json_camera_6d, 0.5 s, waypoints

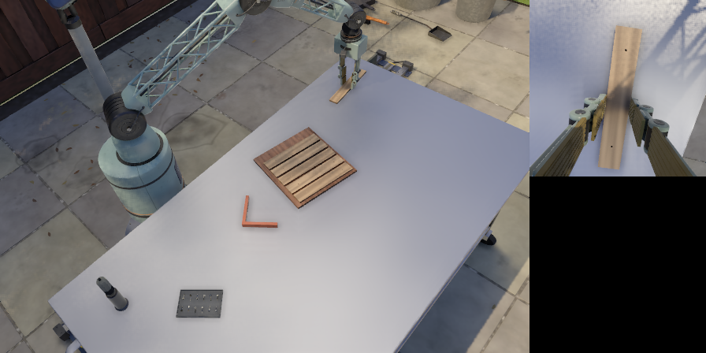R 386 -438 2064, 10 62 78, -79 -43 44, 42. Base. Camera 1404, -10 -62 -78
{"arm": {"position": [0.386, -0.438, 2.064], "rotation": [-0.609, 0.657, -0.444, -0.787, -0.428, 0.445], "gripper": 0.042}, "base": [0.000, 0.000, 0.000]}

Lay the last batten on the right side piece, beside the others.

{"arm": {"position": [0.382, -0.447, 2.050], "rotation": [-0.581, 0.672, -0.459, -0.807, -0.405, 0.429], "gripper": 0.025}, "base": [0.000, 0.000, 0.000]}
